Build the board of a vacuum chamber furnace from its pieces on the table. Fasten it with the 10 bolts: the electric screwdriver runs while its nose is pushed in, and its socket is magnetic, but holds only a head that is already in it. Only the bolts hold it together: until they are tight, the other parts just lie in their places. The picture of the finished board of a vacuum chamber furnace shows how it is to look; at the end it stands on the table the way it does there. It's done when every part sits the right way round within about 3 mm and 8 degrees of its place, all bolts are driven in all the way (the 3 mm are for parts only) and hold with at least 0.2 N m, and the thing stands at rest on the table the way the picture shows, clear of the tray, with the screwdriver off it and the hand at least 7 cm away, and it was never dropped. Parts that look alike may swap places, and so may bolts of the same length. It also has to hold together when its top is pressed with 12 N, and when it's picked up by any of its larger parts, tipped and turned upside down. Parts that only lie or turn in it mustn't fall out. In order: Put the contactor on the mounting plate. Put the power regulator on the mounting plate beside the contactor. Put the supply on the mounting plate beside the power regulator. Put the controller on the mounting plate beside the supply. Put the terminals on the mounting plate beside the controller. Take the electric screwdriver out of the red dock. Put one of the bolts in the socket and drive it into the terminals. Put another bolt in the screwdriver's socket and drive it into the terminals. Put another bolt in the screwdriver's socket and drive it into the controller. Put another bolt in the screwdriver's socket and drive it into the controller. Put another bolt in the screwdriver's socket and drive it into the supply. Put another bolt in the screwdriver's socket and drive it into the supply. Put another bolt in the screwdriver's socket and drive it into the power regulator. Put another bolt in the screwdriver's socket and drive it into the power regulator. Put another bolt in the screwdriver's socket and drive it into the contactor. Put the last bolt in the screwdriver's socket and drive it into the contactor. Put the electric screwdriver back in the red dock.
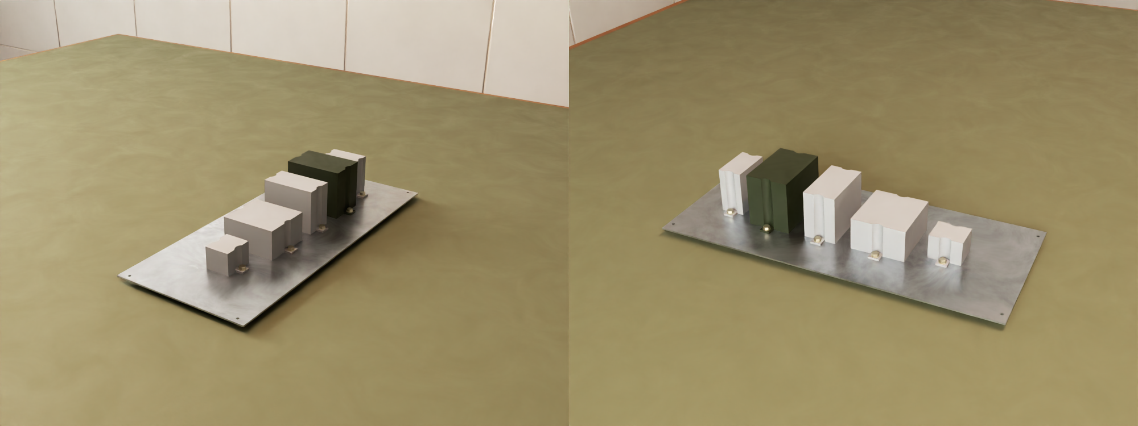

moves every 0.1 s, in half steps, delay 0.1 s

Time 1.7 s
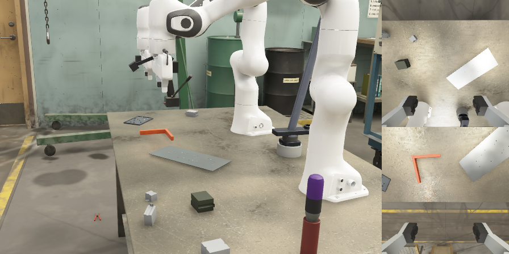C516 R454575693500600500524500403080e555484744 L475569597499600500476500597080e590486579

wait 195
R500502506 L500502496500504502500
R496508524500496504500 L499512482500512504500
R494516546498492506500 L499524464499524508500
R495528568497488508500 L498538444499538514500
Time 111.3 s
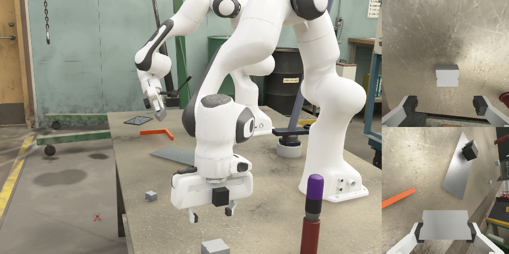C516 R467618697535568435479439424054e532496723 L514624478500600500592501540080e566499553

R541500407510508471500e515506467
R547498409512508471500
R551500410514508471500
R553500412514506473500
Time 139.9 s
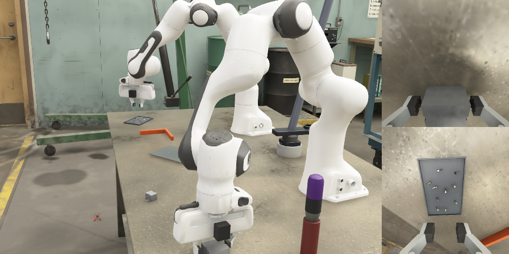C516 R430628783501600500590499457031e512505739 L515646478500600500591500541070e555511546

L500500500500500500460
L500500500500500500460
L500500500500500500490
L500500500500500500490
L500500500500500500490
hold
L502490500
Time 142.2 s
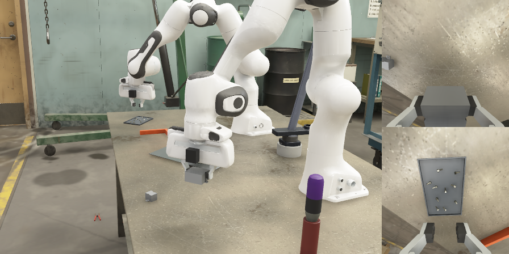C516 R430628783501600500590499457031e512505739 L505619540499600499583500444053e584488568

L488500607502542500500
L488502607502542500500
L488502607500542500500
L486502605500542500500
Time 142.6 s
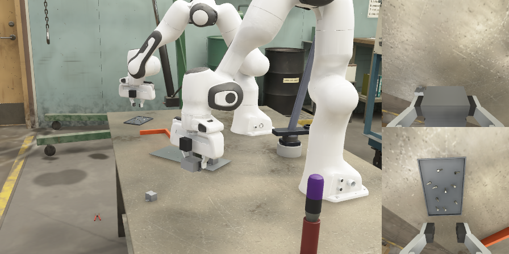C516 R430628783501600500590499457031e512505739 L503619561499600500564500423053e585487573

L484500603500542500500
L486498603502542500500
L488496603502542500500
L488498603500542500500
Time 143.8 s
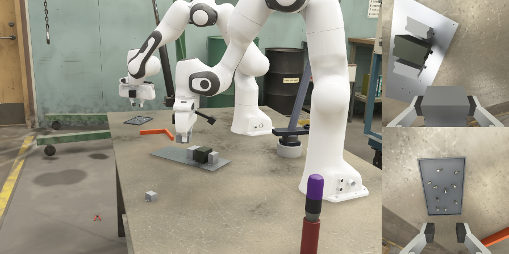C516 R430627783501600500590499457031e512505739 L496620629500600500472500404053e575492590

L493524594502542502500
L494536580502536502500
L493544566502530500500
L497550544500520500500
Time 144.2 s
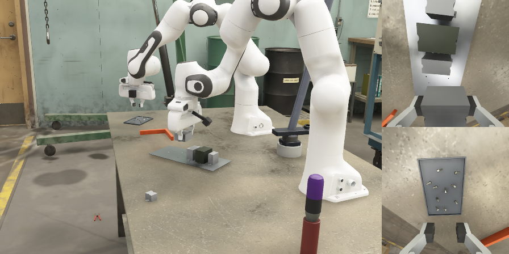C516 R430628783501600500590499457031e512505739 L495629648500600500444500417053e566499597

L498550522500512502500
L498548506e476526520
L496544500
L498534500
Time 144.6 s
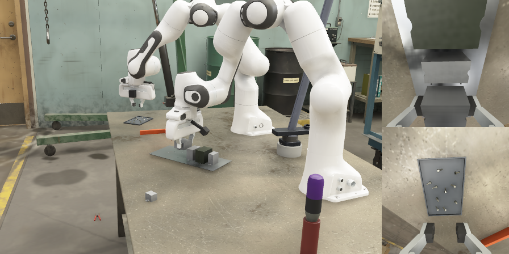C516 R430628783501600500590499457031e512505739 L494638650500600500442500419053e560505601

L500526498
L500514500
hold
hold
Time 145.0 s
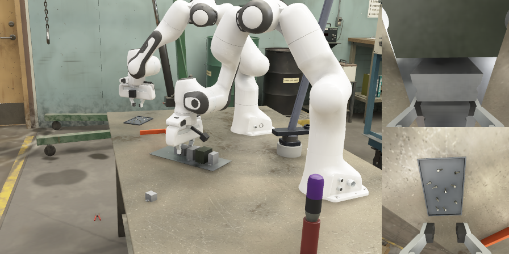C516 R430628783501600500590499457031e512505739 L494642650499600500442500419053e558507602

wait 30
L500502500
L500504500
L500504500
L500504500500498498500
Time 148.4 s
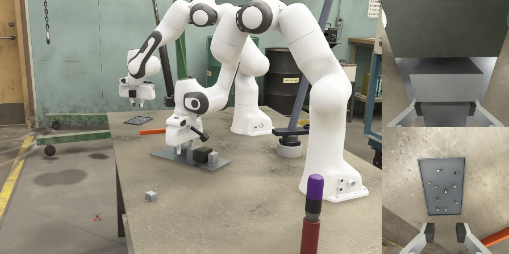C516 R430628783501600500590499457031e512505739 L494642650499600500442500419053e558508602

L498506498
L498508498
L500506500
L500506500
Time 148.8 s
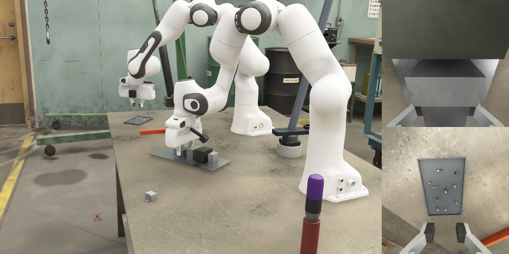C516 R430628783501600500590499457031e512505739 L494644650500600500443500418053e557509603

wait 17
L500502500
hold
hold
hold
hold
hold
hold
hold
hold
L500502500500500500515
L500502500500500500512
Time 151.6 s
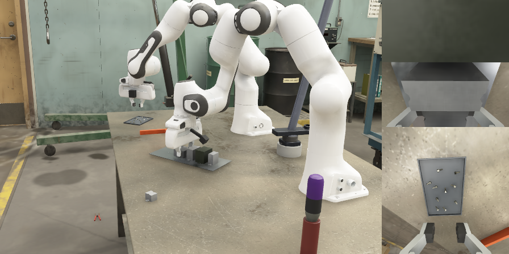C516 R430628783501600500590499457031e512505739 L494644650500600500442500418053e557509603

hold
hold
hold
L500494500
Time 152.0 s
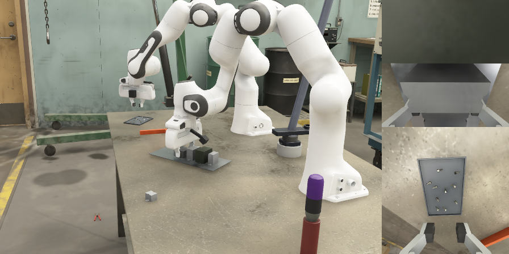C516 R430628783501600500590499457031e512505739 L494644650500600500442500418065e556509603

L502482498
L500470496500498500500
L498460496500496500515
L495456486500486500500
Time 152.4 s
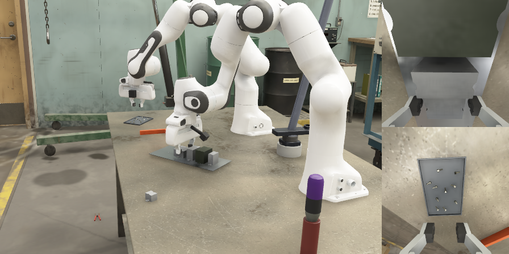C516 R430628783501600500590499457031e512505739 L494637649500600500445500417065e559505601

L494458471500472500500
L489468457500458500500
L486476447500448500500
L485484435500444498500
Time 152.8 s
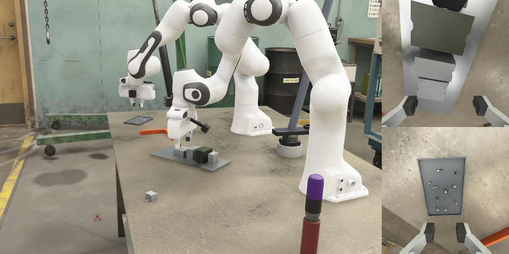C516 R430628783501600500590499457031e512505739 L492631640500600501470500404080e564500597

L485486431500442500500e515486489
L486490429498440500500
L485494435498440500500
L485498431500440500500
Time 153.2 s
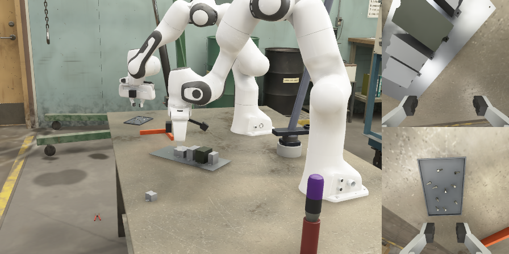C516 R430628783501600500590499457031e512505739 L488629625500600500516500401080e566498594

L485500431500442500500
L483498430500442500500
L485500433498442500500
L483500430498442500500
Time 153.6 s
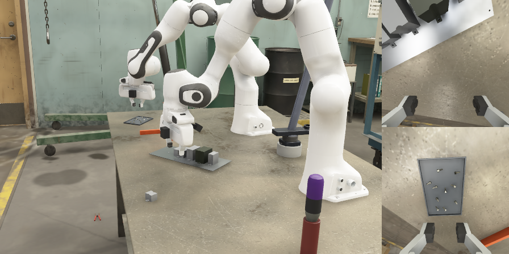C516 R430628783501600500590499457031e512505739 L485629608500600500562501422080e566497591

L483500430500442500500
L483500430500440500500
L485500433498440500500e496502498
L485500431498442500500
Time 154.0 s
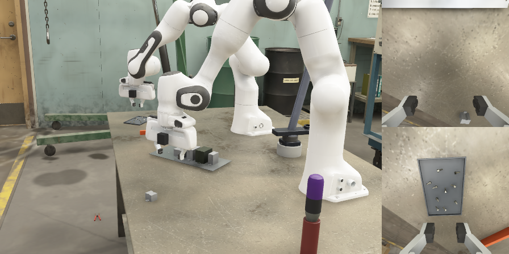C516 R430628783501600500590499457031e512505739 L481629593500600500591500458080e565498589

L483500432500442500500
L481500432500440500500
L483502432498442500500
L483502432498442500500
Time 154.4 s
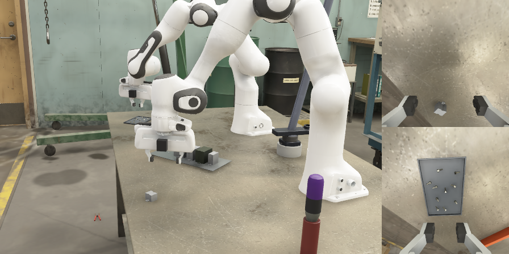C516 R430628783501600500590499457031e512505739 L478629580500600500600500496080e563499587

L483502432500442502500
L483504432500442502500e484512501
L485508433498440500500
L485510437498442500500
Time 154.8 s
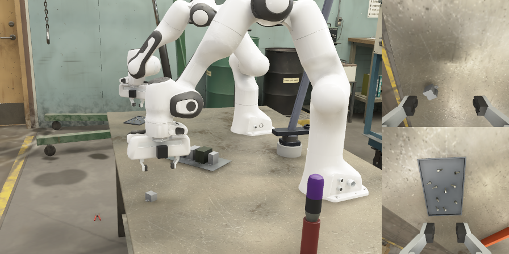C516 R430628783501600500590499457031e512505739 L474630565500600500591500541080e559502586

L485512435500446500500
L488512445500454500500
L491510459498464500500
L494508479498480500500
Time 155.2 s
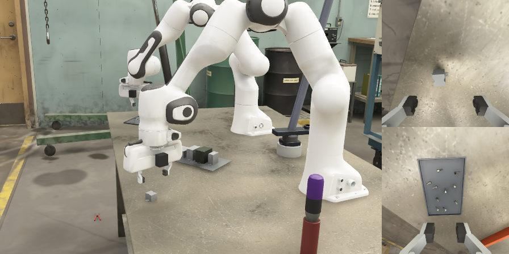C516 R430628783501600500590499457031e512505739 L471632554500600500571500571080e554505585

L497504490500492502500
hold
hold
hold
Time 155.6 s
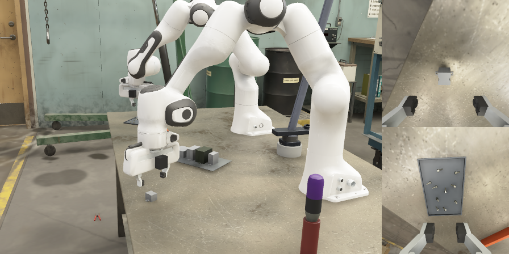C516 R430628783501600500590499457031e512505739 L471633552499600500568501573080e554506585

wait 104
L500502500500500500460
L498512500
L496524500
L498534500500502498500
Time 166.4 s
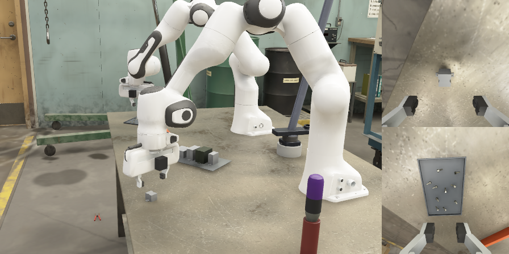C516 R430628783501600500590499457031e512505739 L470635552499600500568501573065e552507585

L498540500
L500538500
L500534500
L500526500
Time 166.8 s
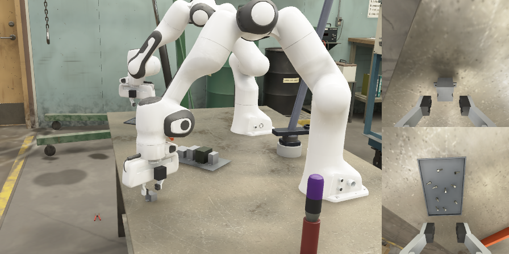C516 R430628783501600500590499457031e512505739 L470643552500600500569500572040e548512585

L500522500
L498512498
L500508500
hold
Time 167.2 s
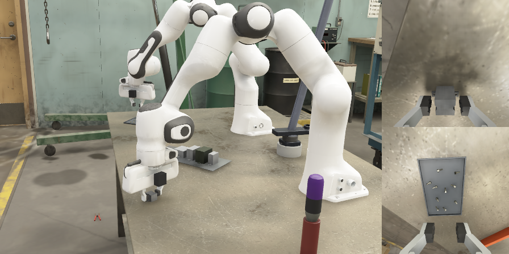C516 R430628783501600500590499457031e512505739 L470647552500600500569500572040e546514584

hold
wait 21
L500500500500500500460
hold
hold
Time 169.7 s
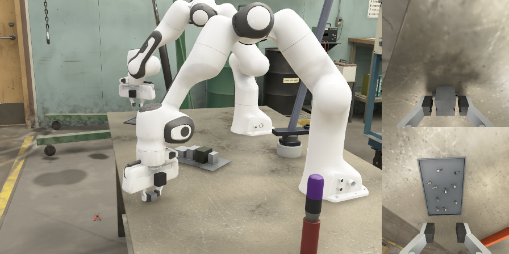C516 R430628783501600500590499457031e512505739 L470647552500600500569500572024e546514584

hold
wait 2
L500496500
L500486500
L500472504e515484509
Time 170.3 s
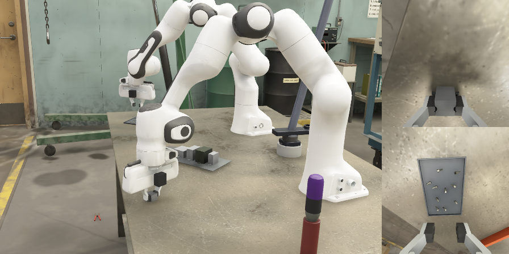C516 R430628783501600500590499457031e512505739 L470646552500600500569500572024e547513584

L501456516
L501448532500498500500
L504446552
L508454571500498498500
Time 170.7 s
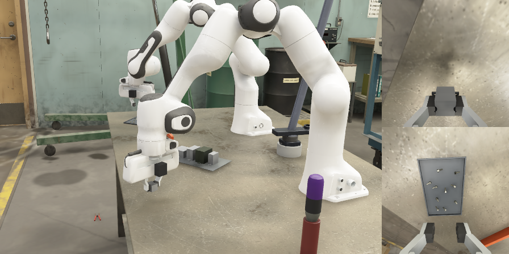C516 R430628783501600500590499457031e512505739 L470636557499600500568501573024e553507587

L509464585500496500500
L511478595500496500500
L508486601500496498500
L508492601500496498500e521494538
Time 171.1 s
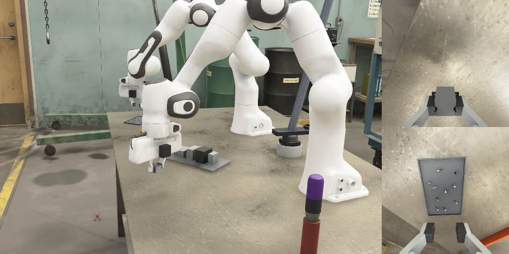C516 R430628783501600500590499457031e512505739 L473630576499600500566501575024e560502593

L508496599
L510498601500498500500
L510498601500496500500
L510498601
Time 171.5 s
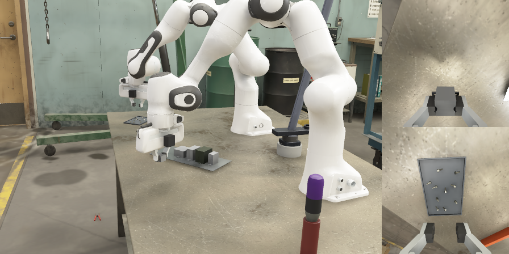C516 R430628783501600500590499457031e512505739 L475629598500600500564500577024e564502601

L510502599500498500500
L510502601500496500500e513510539
L510502603
L510502603500498500500
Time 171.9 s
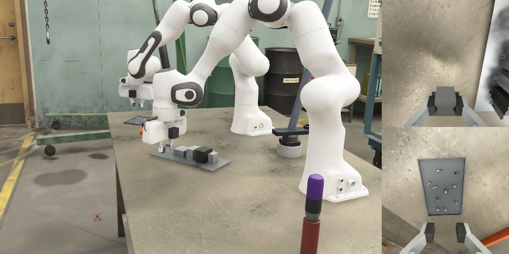C516 R430628783501600500590499457031e512505739 L478629623500600500561500579024e567504609

L512504599500496500500
L512508599502496500500
L509514595
L509522587500498500500
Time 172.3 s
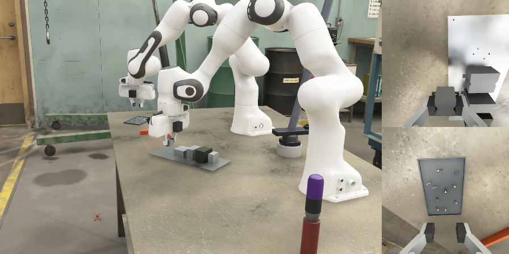C516 R430628783501600500590499457031e512505739 L480631644500600500559500581024e568507616

L508528575500498500500e501532540
L505530559502498500500
L503530534
L501522516
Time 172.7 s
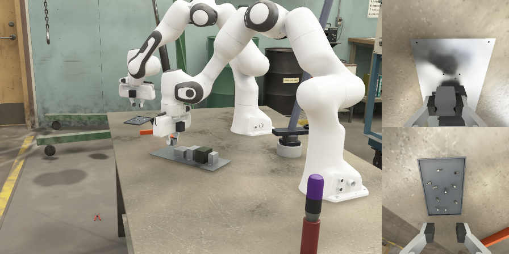C516 R430628783501600500590499457031e512505739 L482637657500600500558500582024e567514623

L500512504500500502500
hold
hold
hold
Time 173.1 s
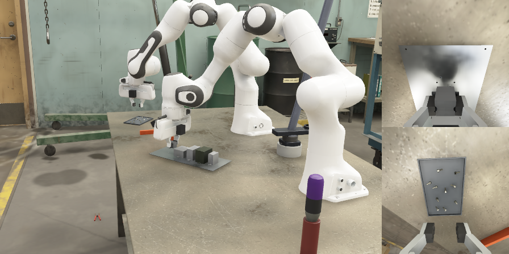C516 R430628783501600500590499457031e512505739 L482638658499600500558500581024e567515624

hold
hold
hold
L500500500500498500500
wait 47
L500506500
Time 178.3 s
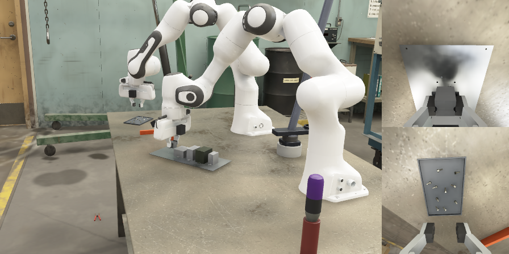C516 R430628783501600500590499457031e512505739 L482638658499600500557500582024e567515624

L500514502
L502520500498500498500
L500520500
L500514500
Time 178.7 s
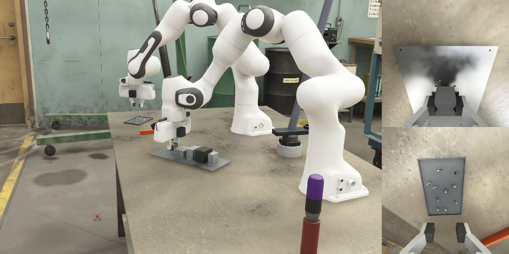C516 R430628783501600500590499457031e512505739 L482642658500600499557501582024e565517625

L500508500
L500506500
L498508500
L498508502
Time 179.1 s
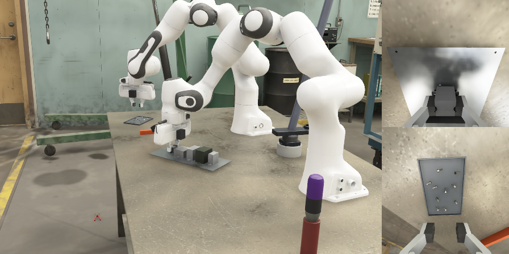C516 R430628783501600500590499457031e512505739 L481644658500600499557500582024e565518625

L500506500
L502504500
L502504498
hold
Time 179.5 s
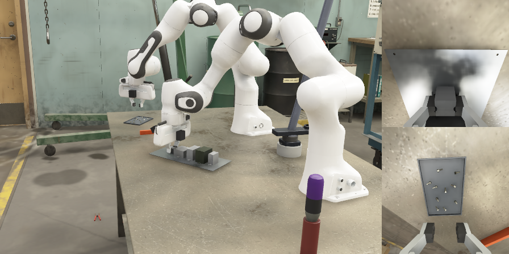C516 R430628783501600500590499457031e512505739 L481645658500600499557500582024e564519625

L502504498
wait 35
L502504498500500500514
L502504498500500500512
hold
hold
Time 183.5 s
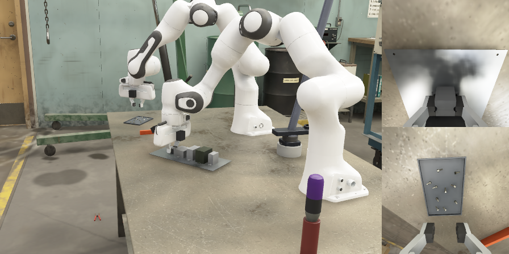C516 R430628783501600500590499457031e512505739 L482645658500600500557500582037e564519625

L500494502
L500484502
L500472500
L498462496
